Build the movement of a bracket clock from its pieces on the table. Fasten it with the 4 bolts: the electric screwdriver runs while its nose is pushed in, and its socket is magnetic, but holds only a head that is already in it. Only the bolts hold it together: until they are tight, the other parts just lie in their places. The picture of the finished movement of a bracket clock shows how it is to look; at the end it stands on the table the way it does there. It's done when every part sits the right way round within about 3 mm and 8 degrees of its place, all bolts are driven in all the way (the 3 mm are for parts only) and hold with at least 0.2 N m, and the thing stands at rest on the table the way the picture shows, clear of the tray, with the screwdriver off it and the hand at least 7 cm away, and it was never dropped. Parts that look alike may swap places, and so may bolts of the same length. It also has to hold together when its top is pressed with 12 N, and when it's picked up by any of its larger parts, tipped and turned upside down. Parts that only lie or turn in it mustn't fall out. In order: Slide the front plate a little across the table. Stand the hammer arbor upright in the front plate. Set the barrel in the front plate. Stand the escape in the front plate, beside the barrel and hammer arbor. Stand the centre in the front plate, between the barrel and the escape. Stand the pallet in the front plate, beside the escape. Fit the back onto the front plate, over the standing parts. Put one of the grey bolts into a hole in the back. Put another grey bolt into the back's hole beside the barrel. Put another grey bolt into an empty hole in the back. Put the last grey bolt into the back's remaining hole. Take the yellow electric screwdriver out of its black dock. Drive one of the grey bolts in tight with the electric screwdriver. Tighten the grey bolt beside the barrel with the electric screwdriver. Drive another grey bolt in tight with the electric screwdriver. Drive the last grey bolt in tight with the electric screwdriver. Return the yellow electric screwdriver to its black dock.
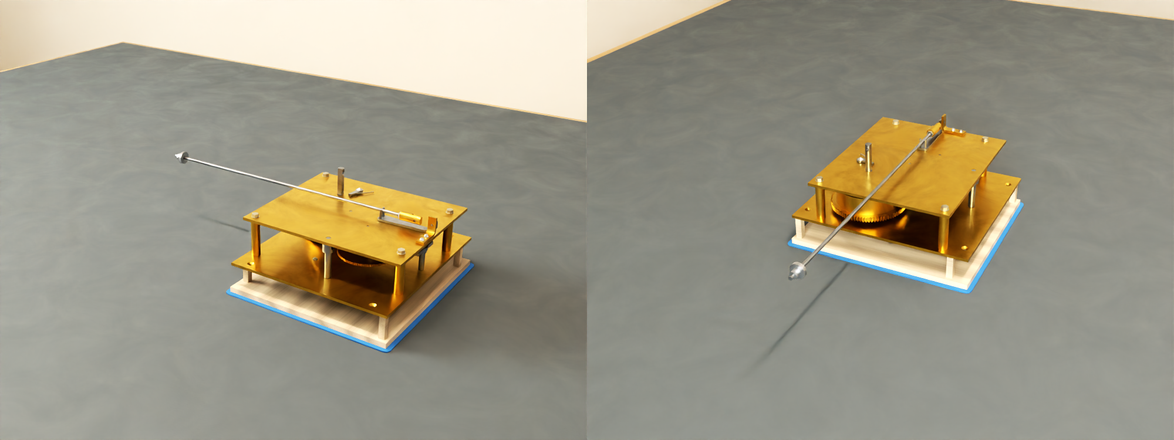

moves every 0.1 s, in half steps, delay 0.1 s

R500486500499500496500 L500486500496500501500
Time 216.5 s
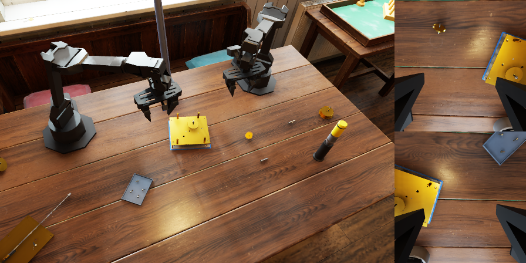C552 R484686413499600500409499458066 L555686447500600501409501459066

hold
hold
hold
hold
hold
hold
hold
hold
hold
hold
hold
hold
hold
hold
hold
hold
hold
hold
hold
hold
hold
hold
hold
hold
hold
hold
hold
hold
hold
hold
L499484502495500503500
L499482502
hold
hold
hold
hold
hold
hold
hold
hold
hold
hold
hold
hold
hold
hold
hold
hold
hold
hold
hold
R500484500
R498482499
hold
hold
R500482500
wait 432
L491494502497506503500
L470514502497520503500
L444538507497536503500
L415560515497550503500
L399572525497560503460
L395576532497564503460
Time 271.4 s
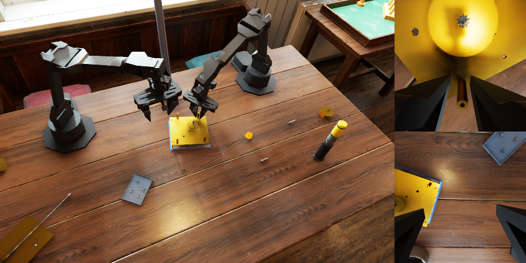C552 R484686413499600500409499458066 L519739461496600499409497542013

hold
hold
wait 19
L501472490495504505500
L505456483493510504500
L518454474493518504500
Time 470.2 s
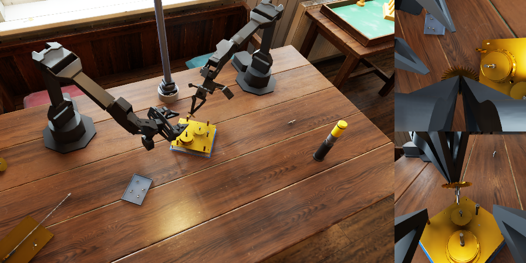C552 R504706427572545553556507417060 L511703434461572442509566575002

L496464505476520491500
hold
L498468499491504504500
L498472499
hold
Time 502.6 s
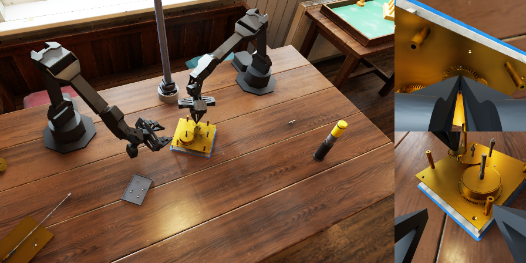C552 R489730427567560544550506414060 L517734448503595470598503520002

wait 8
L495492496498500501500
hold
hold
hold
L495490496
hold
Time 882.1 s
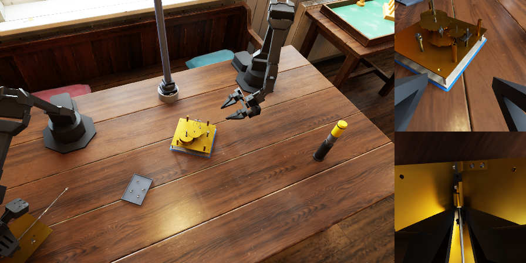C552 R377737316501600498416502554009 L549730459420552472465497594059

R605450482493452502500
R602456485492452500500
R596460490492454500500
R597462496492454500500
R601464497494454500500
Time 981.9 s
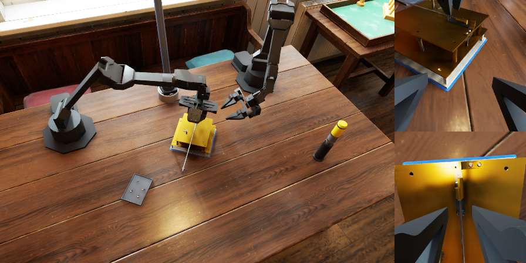C552 R519728445500600500595500470022 L549730459419552472465497594059

R483436537537488488500 L478450481490482485500
R476456541543490487500 L471436479488472482500
R475466543546490486538 L467434478488466482500
R478464541546494484500 L471448479492462485500
R480462542547498482500 L473460480493460488500
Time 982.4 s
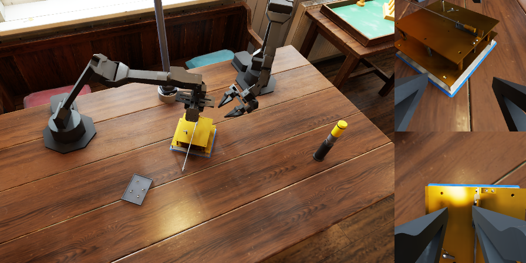C552 R515721452501597524598504479026 L546725457429559462453501588059

R480460540545502482500 L474470480495458490500
R480458540545506480500 L474474480495458495500
R481456536543508479500 L474482482494458498500
R485454531544512477500 L475488485492458498476
R487454525542518477500 L475488487491456502500
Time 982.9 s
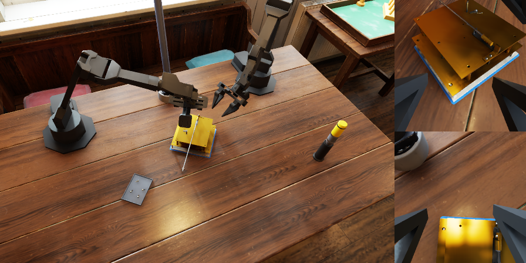C552 R510720460508585552598503480060 L541724455448565445430504571059

R486454519540522476500 L472488488490456507500
R488454511538526477500 L471480492484458512500
R491454504536530477500 L468470495478464512500
R491456493533534478500 L466466501475468514500
R494460486529538479500 L467466507475468516500
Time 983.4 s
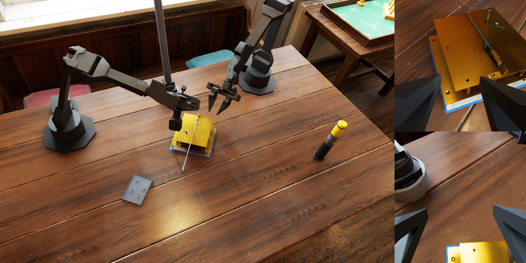C552 R507718464524567570595499468060 L536723454465560428411503546035

R493464475526540480500 L463468512474468520500
R490468468523542484500 L458472517471472521500
R486474461521544485500 L451494527469474522500
R484480454518546488500 L445516534467480520500
R479488450513548489500 L446538530468486516500
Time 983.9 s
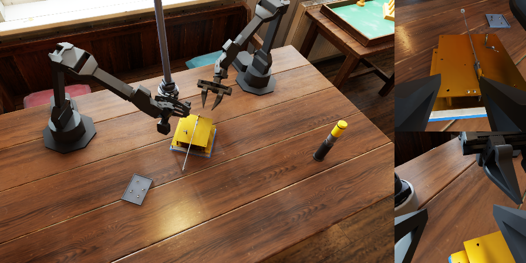C552 R504716460548551571583498445060 L530720457476543413403497525035

R476496445510548493500 L452548515472494511500
R469504441507548496500 L466546496
R464510438507548498500 L478538481
R456514435506548502500 L487522480493500502500
R451518438503548503500
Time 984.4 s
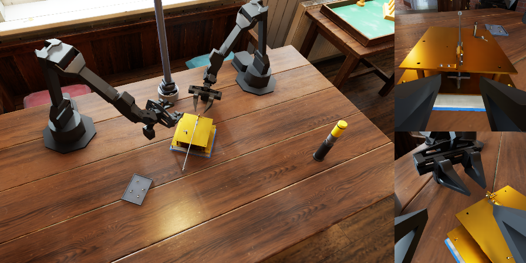C552 R499720450569546556563501422060 L522731461479529407402493520035

R446522441502548507500 L496494491
R446526443500544508500 L495486496
R448526450500538508500 L496486499
R452522457500530506500
R467510470501522504500
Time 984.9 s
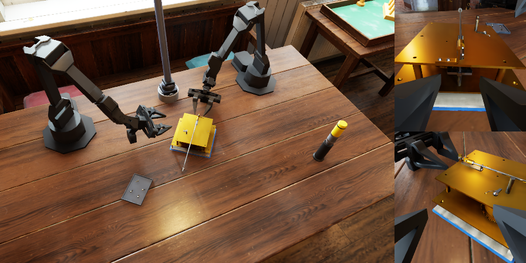C552 R488727439579551534537505407060 L522733459479528406402494520035

R482500482
R496492493
R505488497499502496500
R506488500499500496500
hold
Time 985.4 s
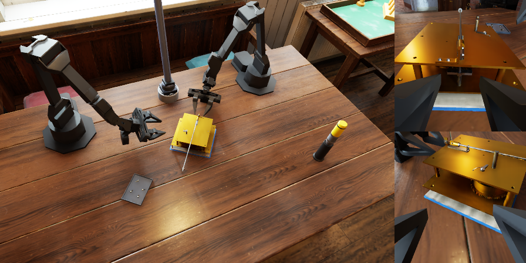C552 R484730435580553527528507404060 L522733459479528406402494520035

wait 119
L496486499499500504500
hold
hold
hold
hold
hold
hold
hold
hold
hold
hold
hold
hold
hold
hold
hold
hold
hold
hold
hold
hold
hold
hold
hold
hold
hold
hold
hold
hold
hold
hold
hold
hold
L492490485
L487496467
L486502454499502504500
L488506455
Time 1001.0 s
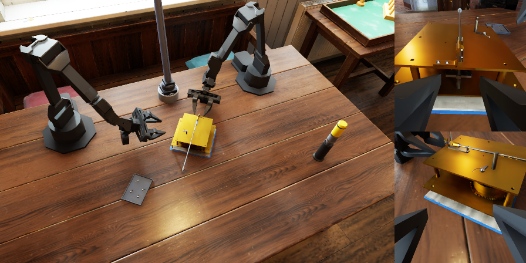C552 R484730435580553527528507404060 L522733457479528406402494520035

L491504466
L489498480
L491492489
L493486496
L495484496497500503500
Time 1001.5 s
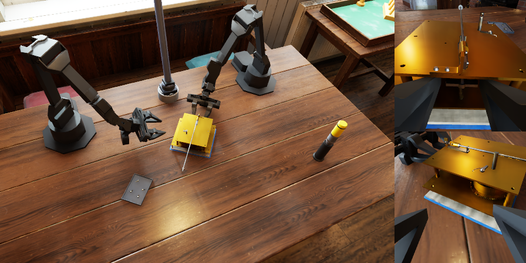C552 R484730435580553527528507404060 L521735453479529407402493520035

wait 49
L497484497497500503496
hold
L497484497497500503496
hold
L497484495497500503496
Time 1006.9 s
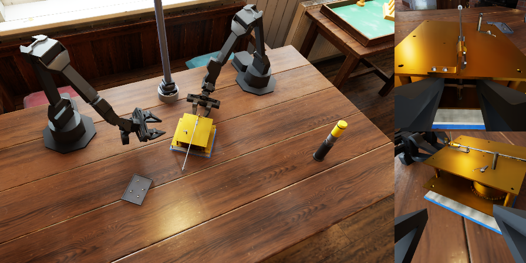C552 R484730436580553527528507404060 L521735453478529407402493521028

hold
L497484495497500503496
L497484495497500503505
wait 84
L499486498497502503500
L501488498499506504500
L502492501499514502500
L502492501501522502500
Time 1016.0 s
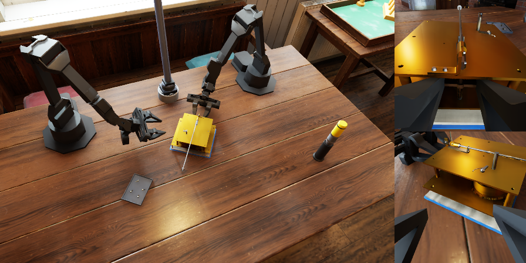C552 R484730436580553528528507404060 L521735453477528407403493522027

L502494501501526502500
hold
L502494501500510500500
L502498501
hold
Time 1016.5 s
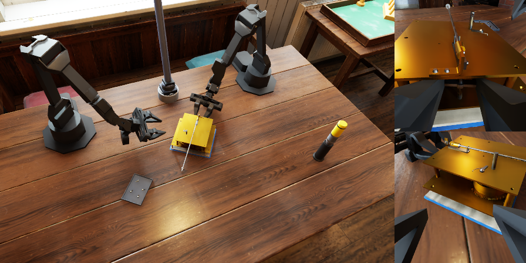C552 R484730436580553528528507404060 L521735453465528411406492534027

L502500501
hold
hold
hold
hold
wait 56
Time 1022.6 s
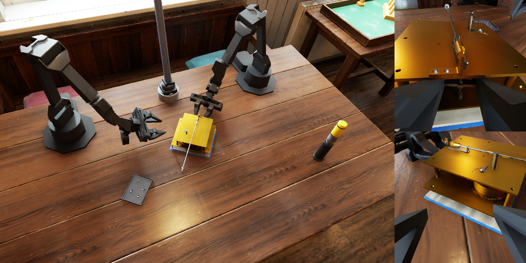C552 R484730436580553528528507404060 L521735453465528411406493534027

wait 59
L498500499500492500500
L495500503500484500500
L493502502500474500500
L493502502502468501500
L495502503502462501500
L495502505501460502500
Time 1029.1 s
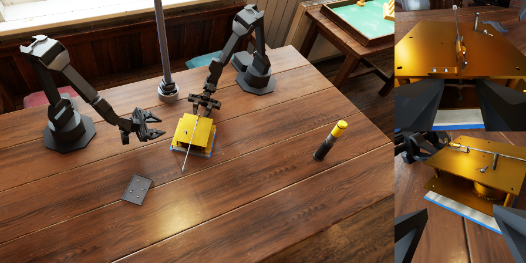C552 R484730436580553528528507404060 L521735453476528407403494524027

L495502505503460503500
L494504507503462505500
L494504507503472503500
L492502506
L492500506501494502500
